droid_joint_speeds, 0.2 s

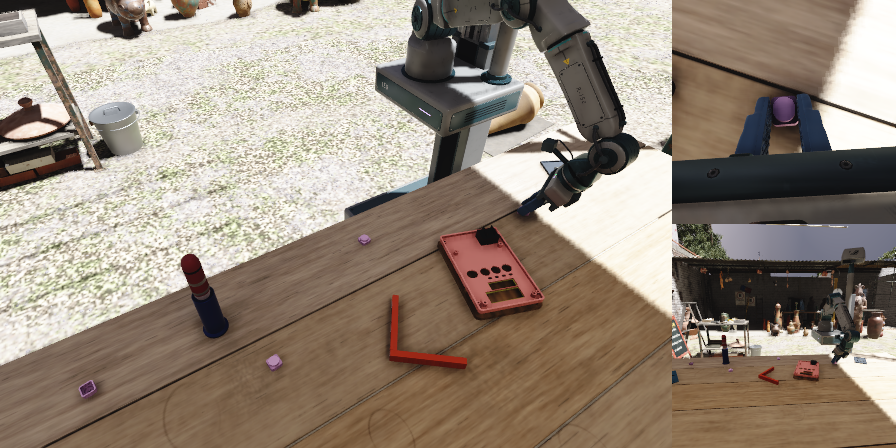R joints -77 63 12 71 -25 75 164, 176 529 28, 20 -45 -87, -92 -40 0, 22. Torso joints 507. Base. Camera 928 945 688, -35 -63 -69, -86 50 -2

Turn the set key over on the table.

[0.09, -0.70, -0.34, 1.15, 0.63, -1.68, -0.42, 0.85, -0.001, 0.000, 0.000, 0.00]
